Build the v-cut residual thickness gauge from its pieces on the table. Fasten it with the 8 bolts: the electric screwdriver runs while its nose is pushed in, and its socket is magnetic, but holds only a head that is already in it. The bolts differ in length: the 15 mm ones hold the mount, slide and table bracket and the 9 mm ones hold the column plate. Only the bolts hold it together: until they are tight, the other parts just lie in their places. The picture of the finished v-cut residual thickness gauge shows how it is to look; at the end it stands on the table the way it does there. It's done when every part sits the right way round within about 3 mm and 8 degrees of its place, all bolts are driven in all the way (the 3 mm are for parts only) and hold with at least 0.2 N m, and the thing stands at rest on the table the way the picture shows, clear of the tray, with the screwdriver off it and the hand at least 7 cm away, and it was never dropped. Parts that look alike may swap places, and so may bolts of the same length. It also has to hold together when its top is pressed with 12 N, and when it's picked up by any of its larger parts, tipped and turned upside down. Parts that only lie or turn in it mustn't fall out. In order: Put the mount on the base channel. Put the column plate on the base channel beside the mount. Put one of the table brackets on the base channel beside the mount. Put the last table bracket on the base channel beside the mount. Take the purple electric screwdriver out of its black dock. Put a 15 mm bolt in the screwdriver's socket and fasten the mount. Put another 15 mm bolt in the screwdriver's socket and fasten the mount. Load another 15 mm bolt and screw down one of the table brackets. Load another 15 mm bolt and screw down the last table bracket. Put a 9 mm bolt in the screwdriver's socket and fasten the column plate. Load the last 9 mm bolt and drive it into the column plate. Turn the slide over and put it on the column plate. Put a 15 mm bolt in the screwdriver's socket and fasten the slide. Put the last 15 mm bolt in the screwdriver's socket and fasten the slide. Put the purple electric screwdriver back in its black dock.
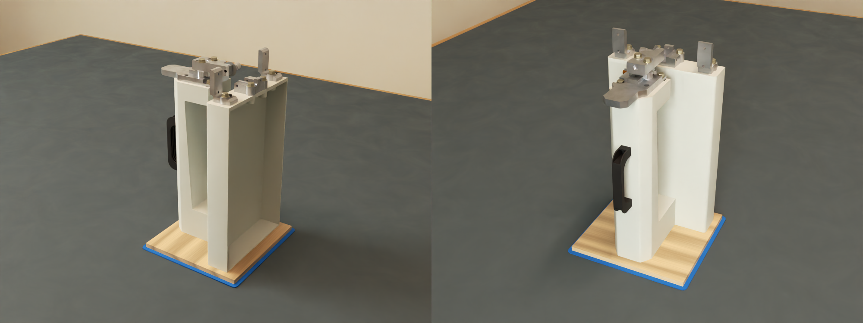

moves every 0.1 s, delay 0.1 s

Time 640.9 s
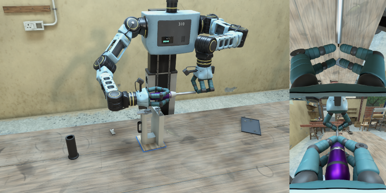C526 R525605466598499521521500402000t520494629i519505631m481509629r481489630e449594527 L565607474504600500477501597006t519511609i519489609m481489609r481511609e614556531

R495495501498500505500
R495494501498500507500
R495493501498500508500
R496491502498500510500 L503499503500498500500
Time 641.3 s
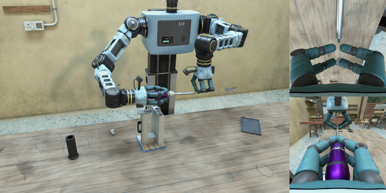C526 R523604466598505521521499402000t520494629i519505631m481509629r481489630e446591527 L565607475504600500477501597006t519511609i519489609m481489609r481511609e614556531

R496490502498500511500 L504498503500495500500
R497489502497500512500 L505498504500493500500
R497489502497500512500 L506499504500491500500
R496489503497500512500 L508499505499488500500
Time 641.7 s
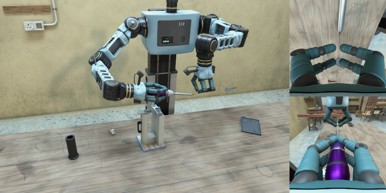C526 R522602466596517521521499402000t520494629i519505631m481509629r481489630e444588527 L566606475504600500473501596006t519511609i519489609m481489609r481511609e615556531

R496489504497500512500 L511500506499484500500
R496490504497500513500 L512500506499482501500
R496490504497500513500 L513501507500480501500
R496490504497500513500 L514501507500479500500
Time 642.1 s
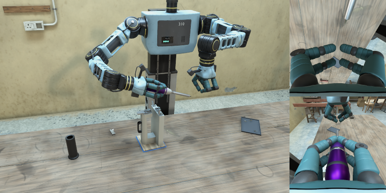C526 R520599466592534520521499402000t520494629i519505631m481509629r481489630e439582527 L569607477504600500454502589006t519511609i519489609m481489609r481511609e620557532

R495490503497500512500 L515502508499478500500
R495490503498500512500e495484496 L515503508499477500500
R495491504498500512500 L516505508499477500500
R495490504497500513500 L516505508500477500500
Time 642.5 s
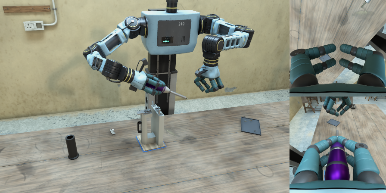C526 R518596467586547519522499402000t520494629i519505631m481509629r481489630e437577526 L574608479504600500432503574006t519511609i519489609m481489609r481511609e625558535

R495490504497500513500 L515506509500477500500
R495491503497500513500 L515505509500477500500
R495491503497500513500 L515505508500477500500
R494492503497500513500 L516505508499477500500
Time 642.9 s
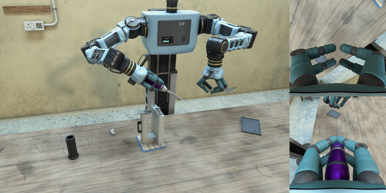C526 R516594468578561517522499402000t520494629i519505631m481509629r481489630e436573525 L579610481503600500415503552006t519511609i519489609m481489609r481511609e630559537

R494492504497499513500 L516506508499477500500
R494492504497500512500 L515506508499477500500
R495492504497500512500 L514506508500477500500
R495493504498500513500 L514506507500477500500
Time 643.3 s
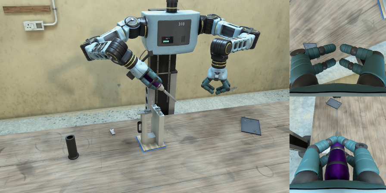C526 R513592468569571515522499403000t520494629i519505631m481509629r481489630e436570524 L583612483503600500405503530006t519511609i519489609m481489609r481511609e634560539

R495492504498500513500 L514506507500477500500
R494492504497499513500 L515507507500477500500
R494493504497500513500 L515507508500477500500
R494493505497500513500 L515506509499477500500
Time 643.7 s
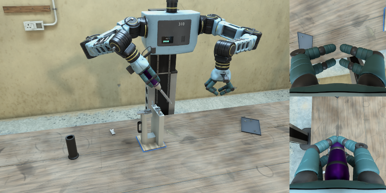C526 R511590469556582512523499403000t520494629i519505631m481509629r481489630e437567522 L588614485503600501400503499006t519511609i519489609m481489609r481511609e638562543

R494492505497500513500 L514506509499477500500
R494492505497500513500 L514506508500477500500
R494493504498500513500 L514507507500477500500
R494494503498499513500 L514507507500477500500
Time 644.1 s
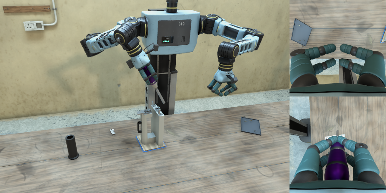C526 R508589470544589510522499403000t520494629i519505631m481509629r481489630e438565520 L592616488503600501403503475006t519511609i519489609m481489609r481511609e642563545

R494494503497499513500 L514507507500477500500
R494494504497499513500 L514507507500477500500
R494494505497500512500 L514507508500478500500
R494495505497500512500 L514507508499478499500
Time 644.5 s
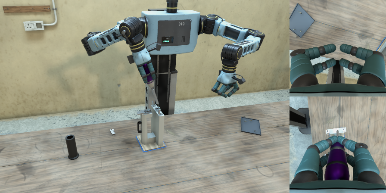C526 R505587471528596507523500403000t520494629i519505631m481509629r481489630e440562518 L597619490502600502416503446006t519511609i519489609m481489609r481511609e646565549

R494496504497500512500 L514507508500477499500
R494497504498500512500e505491494 L513507508500477500500
R495498503498500511500 L513507507500477500500e507504509
R495499503498500510500 L513508507500477500500
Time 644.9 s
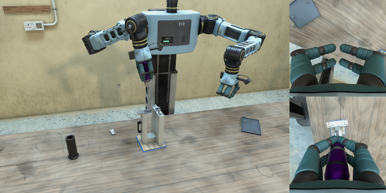C526 R503586472514599504523500403000t520494629i519505631m481509629r481489630e441559516 L602622492502600502433503426006t519511609i519489609m481489609r481511609e649567553

R496500503498500508500 L513507507500477500500
R496503503499500506500e502495498 L513508508500477500500
R498503503499500505500 L513507507499477500500
R498503502e500494499 L514508507499477500500
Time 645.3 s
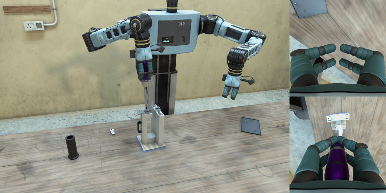C526 R501587472506600502523500403000t520494629i519505631m481509629r481489630e442557516 L606624494501600502453503412006t519511609i519489609m481489609r481511609e650567556

R499503502499500502500 L514508507500477500500e506502509
R499503502 L514509508500477500500
R500502503500500501500 L514507507500477500500
R500502502 L513509507500477499500
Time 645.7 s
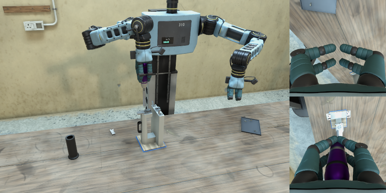C526 R500589472502600501523500403000t520494629i519505631m481509629r481489630e441555517 L611628496500600502483502402006t519511609i519489609m481489609r481511609e654568560

L513508507500477499500
L513508507500477500500
L513508507500477500500
L513508508500477500500
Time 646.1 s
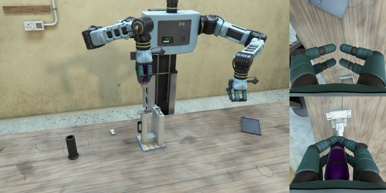C526 R500589472502600501523501403000t520494629i519505631m481509629r481489630e441555516 L615630497501600502507502400006t519511609i519489609m481489609r481511609e655569563

L513509508500477500500
L513508508500477500500
L512509507500477500500
L512508507500477500500
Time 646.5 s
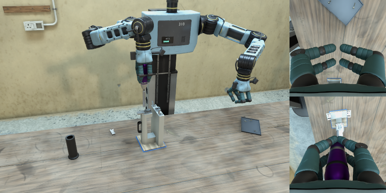C526 R500589472502600501523501403000t520494629i519505631m481509629r481489630e441555516 L620634500499600502537502407006t519511609i519489609m481489609r481511609e657570567

L512508506500477500500
L512508506500477500500
L512509506500477499500
L512509507500477499500
